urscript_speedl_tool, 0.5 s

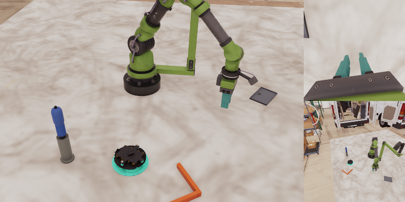R 293 734 999, 0 100 0, -40 0 -92, 30. Camera 787, 0 59 81, 100 0 0

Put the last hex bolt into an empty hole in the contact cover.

speedl(in_tool([0.119, -0.178, 0.010, 0.00, 0.00, -0.75]), a=5)
rq_move(173)
